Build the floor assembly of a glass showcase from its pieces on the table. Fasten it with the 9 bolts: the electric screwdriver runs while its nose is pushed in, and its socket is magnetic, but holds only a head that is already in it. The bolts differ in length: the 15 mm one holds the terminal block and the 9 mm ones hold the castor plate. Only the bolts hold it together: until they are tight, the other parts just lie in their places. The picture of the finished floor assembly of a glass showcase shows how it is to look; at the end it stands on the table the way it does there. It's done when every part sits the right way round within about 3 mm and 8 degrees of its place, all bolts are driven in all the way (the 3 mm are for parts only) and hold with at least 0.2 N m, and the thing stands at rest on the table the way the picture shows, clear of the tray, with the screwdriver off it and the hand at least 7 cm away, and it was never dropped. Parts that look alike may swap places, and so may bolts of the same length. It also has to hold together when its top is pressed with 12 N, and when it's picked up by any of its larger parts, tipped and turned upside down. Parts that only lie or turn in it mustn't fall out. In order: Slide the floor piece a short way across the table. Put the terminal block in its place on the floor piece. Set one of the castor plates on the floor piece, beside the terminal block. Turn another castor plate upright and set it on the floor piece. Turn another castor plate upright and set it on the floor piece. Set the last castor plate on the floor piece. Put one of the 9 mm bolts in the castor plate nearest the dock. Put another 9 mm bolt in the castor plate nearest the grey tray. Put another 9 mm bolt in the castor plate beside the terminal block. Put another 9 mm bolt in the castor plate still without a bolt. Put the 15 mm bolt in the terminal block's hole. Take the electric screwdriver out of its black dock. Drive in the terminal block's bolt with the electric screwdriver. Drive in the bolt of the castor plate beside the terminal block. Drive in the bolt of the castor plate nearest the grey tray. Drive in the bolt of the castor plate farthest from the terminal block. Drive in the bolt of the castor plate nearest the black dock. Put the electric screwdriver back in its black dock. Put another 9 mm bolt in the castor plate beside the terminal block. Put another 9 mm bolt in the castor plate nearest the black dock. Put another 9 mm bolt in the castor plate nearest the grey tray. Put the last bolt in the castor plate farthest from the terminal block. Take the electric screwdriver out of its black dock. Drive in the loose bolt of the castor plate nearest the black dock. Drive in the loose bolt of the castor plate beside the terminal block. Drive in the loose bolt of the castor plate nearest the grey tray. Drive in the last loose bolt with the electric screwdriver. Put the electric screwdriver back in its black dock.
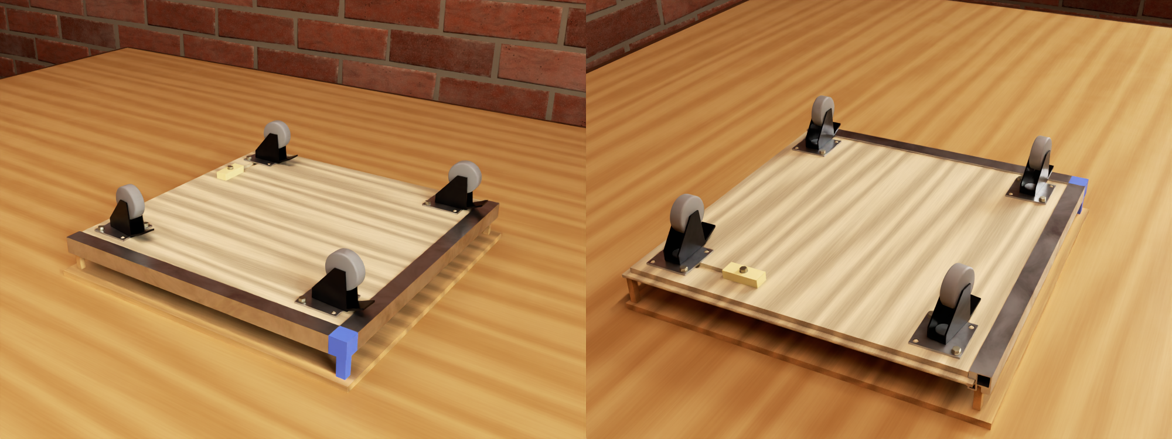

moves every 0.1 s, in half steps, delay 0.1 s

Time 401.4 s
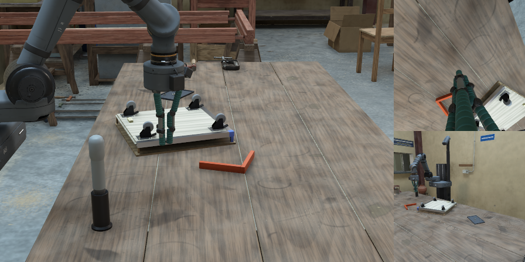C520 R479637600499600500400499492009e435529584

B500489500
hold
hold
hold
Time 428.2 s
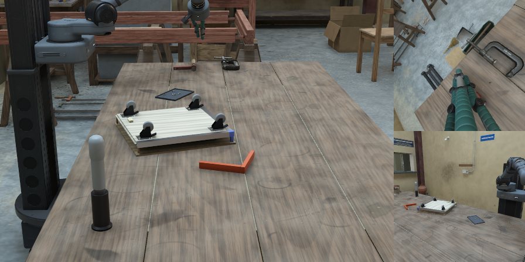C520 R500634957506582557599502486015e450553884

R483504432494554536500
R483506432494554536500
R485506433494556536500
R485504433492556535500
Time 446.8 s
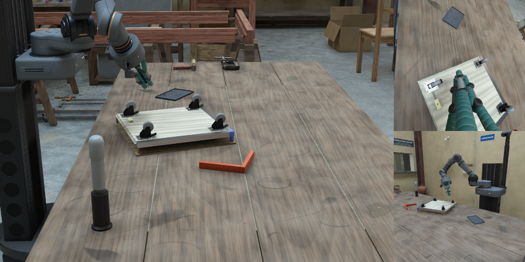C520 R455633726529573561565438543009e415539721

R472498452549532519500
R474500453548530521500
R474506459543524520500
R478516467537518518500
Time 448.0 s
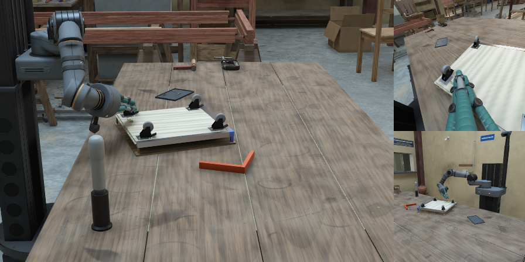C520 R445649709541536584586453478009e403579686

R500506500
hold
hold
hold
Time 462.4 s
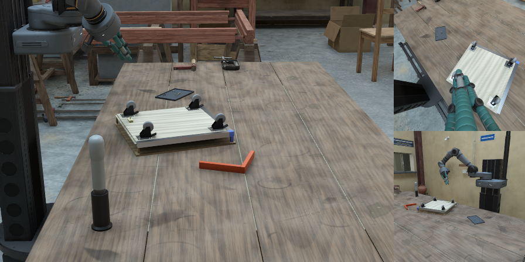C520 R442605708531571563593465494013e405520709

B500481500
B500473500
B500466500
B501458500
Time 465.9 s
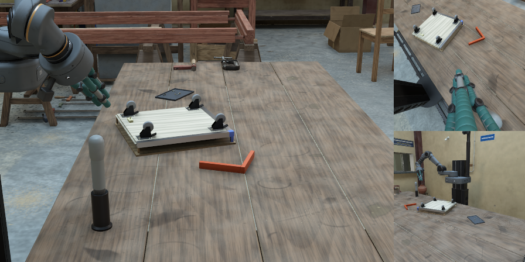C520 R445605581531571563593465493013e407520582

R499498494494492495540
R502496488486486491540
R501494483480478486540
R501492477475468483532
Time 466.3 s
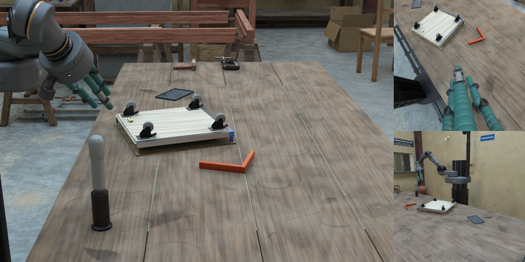C520 R444605581530573562593462499034e407519583

R502490468470460480500
R504488467466452478500
R502488466466448478500
R502488466465448479500
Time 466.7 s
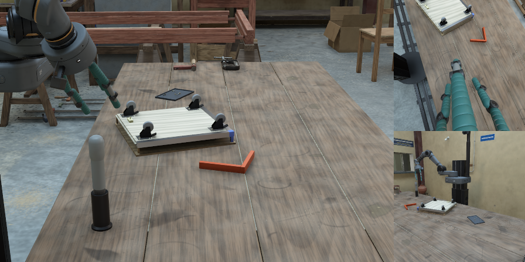C520 R445603574525582552579452537070e408516586

R502488466465446482500
R502488466469444485500
R502488466469444488500
R502488466470444489500
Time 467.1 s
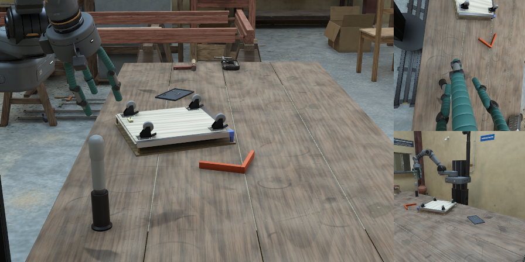C520 R445600566518590538548458577070e409514589

R501486467471442492500
R501488467472440493500
R502488466473440496500
R502490466474440497500
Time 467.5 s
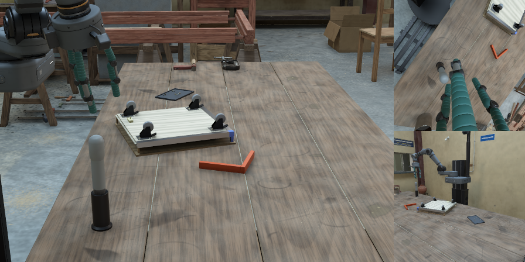C520 R446597559511596524505476597070e410512592

R502490466476440501500
R501496467479444504500
R501506470482452503500
R501518477486462504500
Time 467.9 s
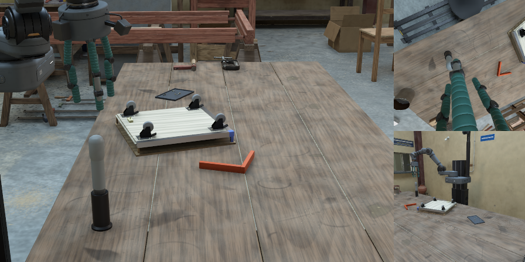C520 R446596551504600509460493592070e412511594

R500528484490472502500
R499536492493482502500
R499536494496492502500
R501530498
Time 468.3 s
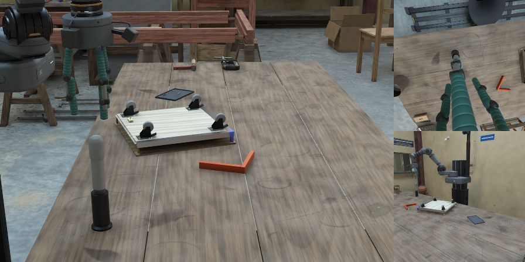C520 R446601548500600501440499580070e414512594

R502522501
R500512500
hold
hold
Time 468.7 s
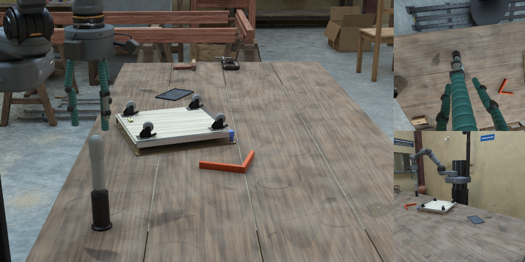C520 R446607547500600501440499580070e415513593

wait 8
R499502502
R499506502
R499514502
R499526502
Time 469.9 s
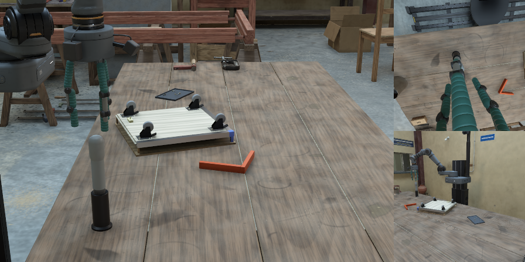C520 R446607548500600501440499580070e415513593

R499536502
R497546503
R496554502
R499556502
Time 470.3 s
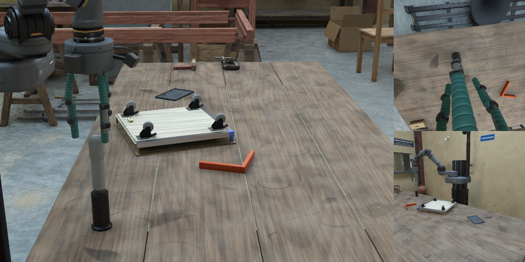C520 R445615548500600501440499580070e416515592

R500552500
R500544500
R498532499498498499500
R498520499
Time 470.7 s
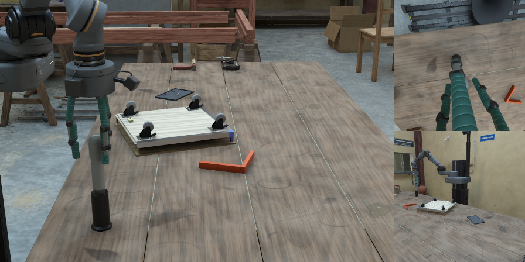C520 R445627548500600501440499580070e419519588

R500514500
R500508500
R501504498
R500502500
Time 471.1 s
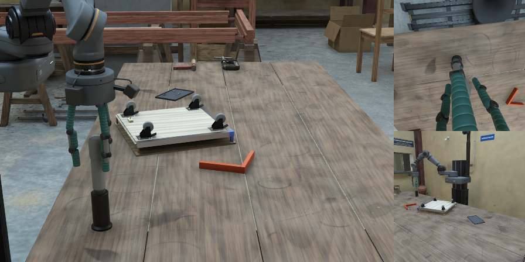C520 R445630548500600501440500580070e420520587

hold
R500500500
R500500500500500500460
R500500500500500500460
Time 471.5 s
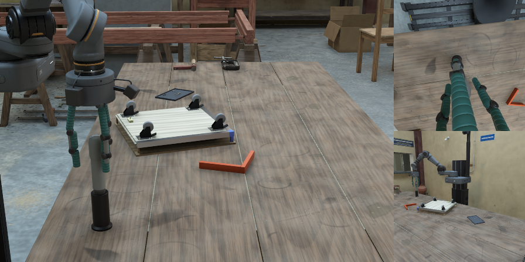C520 R445630548500600500440500580070e420520587

R500500500500500500460
R500500500500500500460
R500500500500500500465
hold
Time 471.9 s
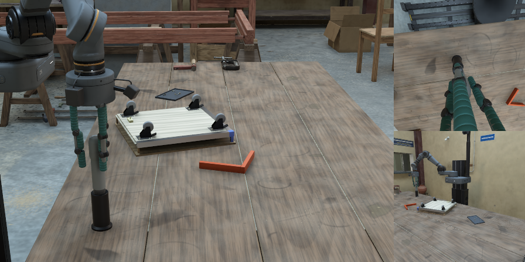C520 R445630548500600500439500580041e420520587

hold
hold
hold
hold
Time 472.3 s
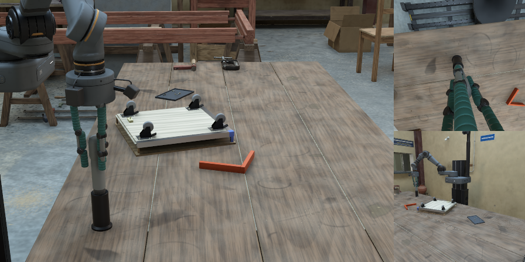C520 R445630548500600500440500580035e420520587

R500498500
R500494500
R500486500
R500472500
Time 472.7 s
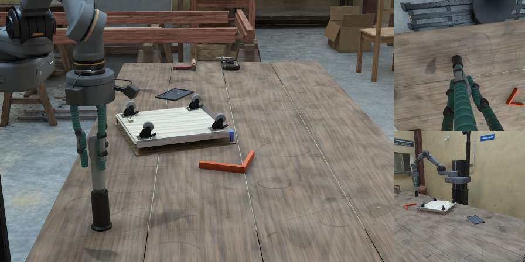C520 R445630548500600501440500580035e420520587

R501456498
R501442498e483480512
R502432501
R500422500
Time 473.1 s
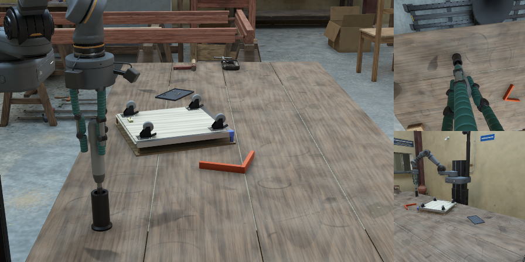C520 R445620548500600500439500580035e417517590

R500420500
R498426499
R498440499
R498460499
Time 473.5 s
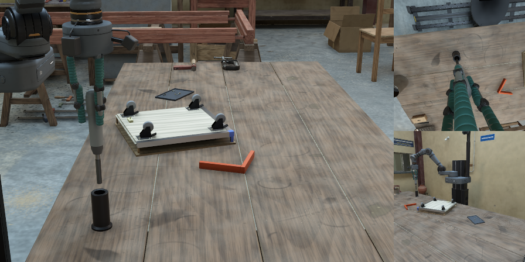C520 R445603548501600500439500580035e414512594

R500476500
hold
hold
hold
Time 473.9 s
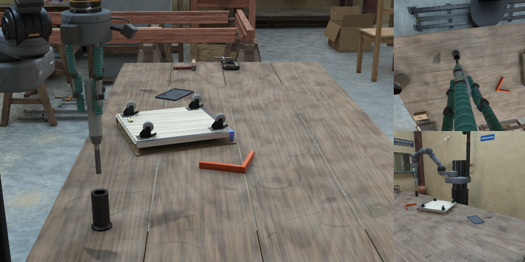C520 R445599548500600501439500579035e413511595

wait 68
B500503500
B500509500
B500517500
B500526500
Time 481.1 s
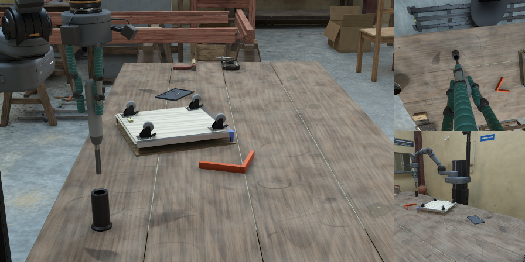C520 R445599549501600501439500579035e413511597

B500534500
B500541500
R500496503 B500547500
B499552500
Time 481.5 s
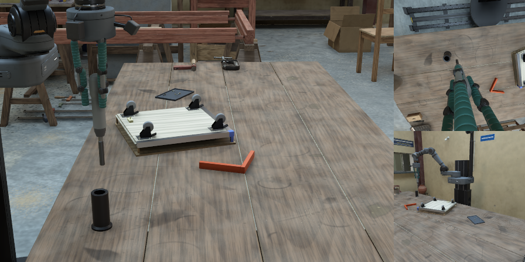C520 R445599563501600501439500579035e413511611

B499557501
B500562501
B500565500
B500567500
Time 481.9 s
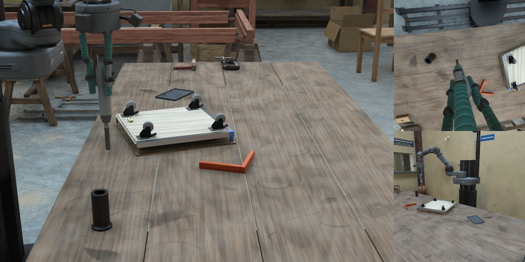C520 R445599585501600501439500579035e412511636

B499569500
B499569500
B500569500
B500567501
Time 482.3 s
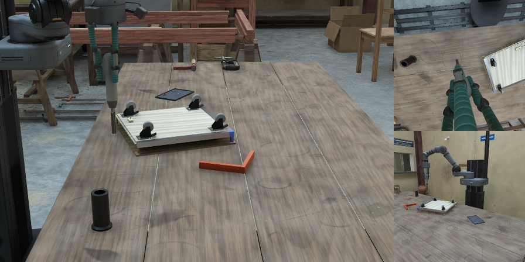C520 R444599619501600501439500579035e411511667

B500564501
B500561500
B500557500
B500551500
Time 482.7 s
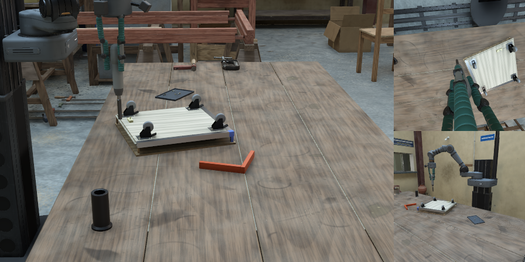C520 R444599648500600500439500579035e411511696

B499545500
B499539500
B501532500
B501524500
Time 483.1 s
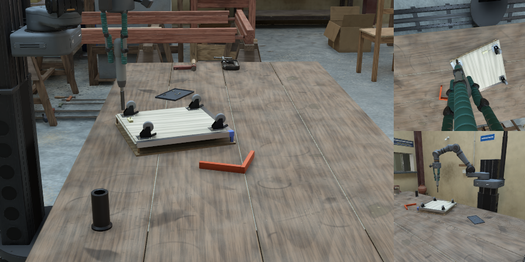C520 R443599669501600500439500579035e411511717

B499516500
B499508500
hold
hold
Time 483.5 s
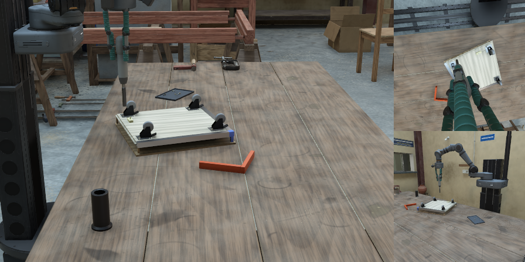C520 R443599677500600500439500579035e411511724

hold
hold
hold
hold
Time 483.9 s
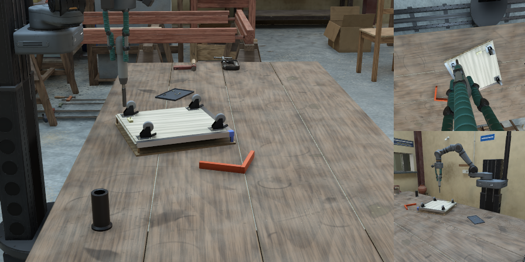C520 R443599676500600501439500579035e411511724

hold
hold
hold
hold
R499498504
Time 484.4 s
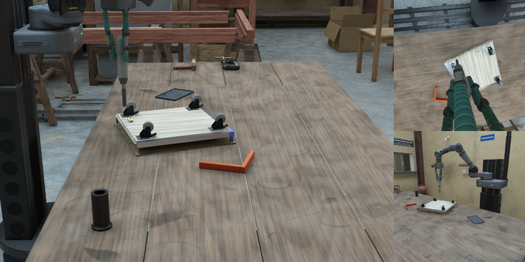C520 R443599677501600501439500579035e411511724

R500500513
R500504528
R501508547
R501510565502500501500
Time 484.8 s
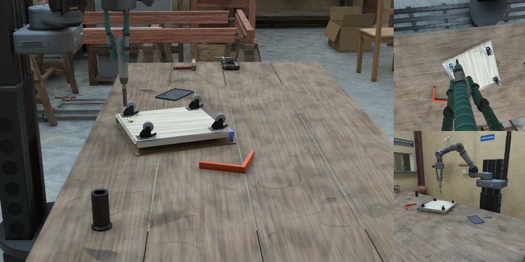C520 R443600681501600500439500579035e410510727

R501514581
R502520587
R501526581502502504500
R501532568
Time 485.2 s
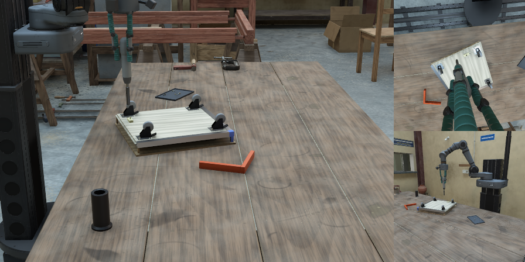C520 R444604698500600500439500579035e410505738

R501538550
R498538532
R499534514
R499526504
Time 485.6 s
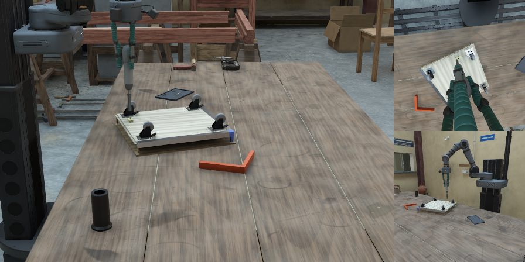C520 R444613708499600501440498580035e412504743

R500514500
R500506500
hold
hold
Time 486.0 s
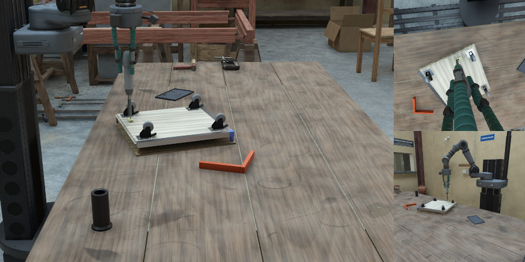C520 R444616708499600501440498580035e414505741

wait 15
R500498503
R499498504
R499500507
R501500508
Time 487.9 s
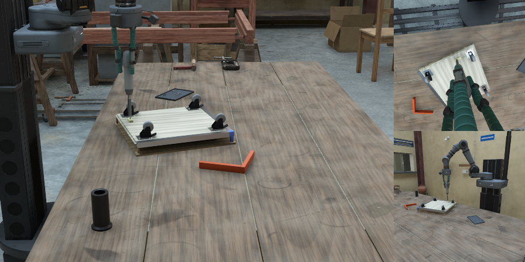C520 R443616709498600501440498580035e414505742

hold
R499498504
R499500504
R500502503
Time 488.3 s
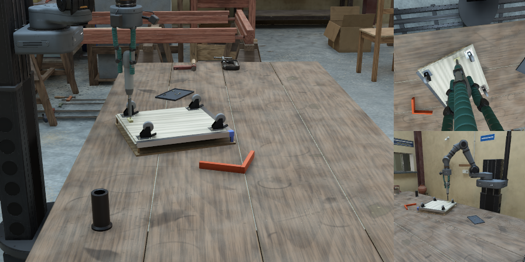C520 R444617710499600501440498580035e414505742

R500504500
R500504500
R500504500
R500502500
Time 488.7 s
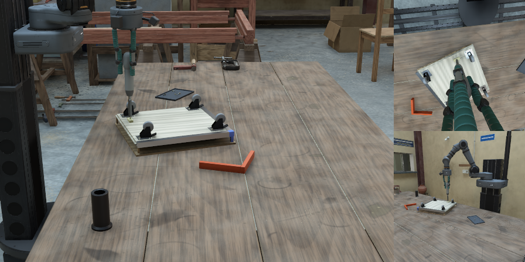C520 R444618710498600501440498580035e414505742

R500498500
hold
R500498500
hold
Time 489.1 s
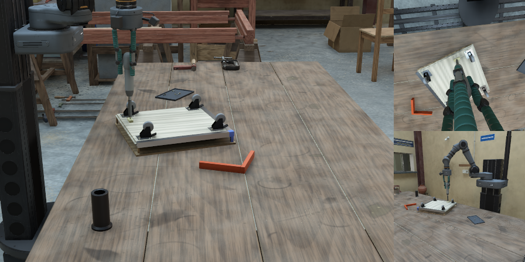C520 R444618710498600501440498580035e414505742

hold
hold
hold
R498500499
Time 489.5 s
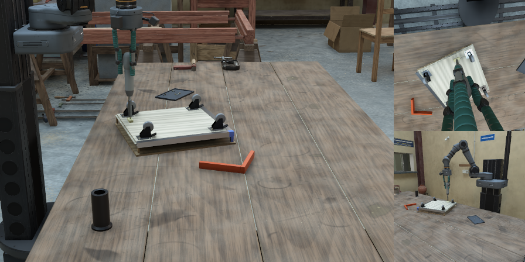C520 R444618710498600501440498580035e414505742

R498504499
R498508499
R500508500
R500508500
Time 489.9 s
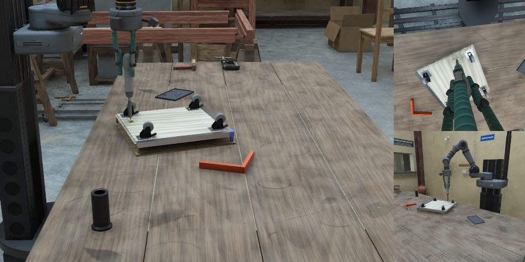C520 R443619710499600502440498580035e415505741

hold
hold
hold
R500506500
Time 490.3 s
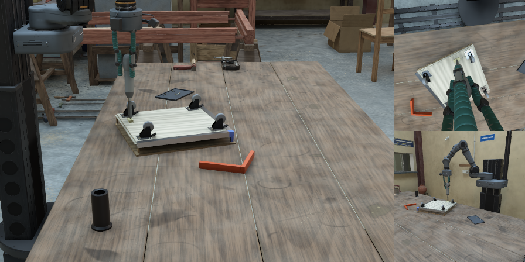C520 R444619710499600501440498580035e415505741

hold
R500506500
R498506499
hold
